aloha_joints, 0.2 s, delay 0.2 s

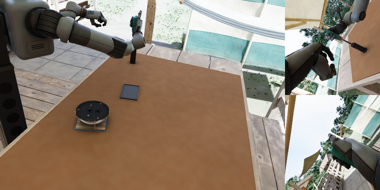R joints 59 40 -73 70 48 42 122, 705 2 1065, -15 93 32, 98 11 13, 0, tips 71 93 78, 24 39 89, 6 29 76, -12 27 70. L joints 15 55 -28 128 19 -41 13, 596 148 984, 64 -1 -77, -56 68 -48, 1, tips 17 -34 108, 25 -59 109, 6 -43 75, -13 -40 66. Torso joints 609. Base. Camera -310 -1148 1478, 61 57 -55, 73 -68 10
[0.269, 0.960, -0.482, 2.241, 0.329, -0.714, 0.234, 0.01, 0.017, -0.034, 0.108, 0.025, -0.059, 0.109, 0.006, -0.043, 0.075, -0.013, -0.040, 0.066, 1.030, 0.702, -1.272, 1.229, 0.846, 0.726, 2.131, 0.00, 0.071, 0.093, 0.078, 0.024, 0.039, 0.089, 0.006, 0.029, 0.076, -0.012, 0.027, 0.070, 0.609, 0.000, 0.000, 0.000]

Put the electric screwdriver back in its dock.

[0.268, 0.961, -0.482, 2.243, 0.328, -0.715, 0.234, 0.01, 0.017, -0.033, 0.107, 0.025, -0.059, 0.109, 0.006, -0.043, 0.075, -0.013, -0.040, 0.066, 1.025, 0.696, -1.280, 1.216, 0.840, 0.739, 2.130, 0.00, 0.066, 0.096, 0.079, 0.024, 0.038, 0.081, 0.006, 0.030, 0.069, -0.012, 0.028, 0.065, 0.609, 0.000, 0.000, 0.000]
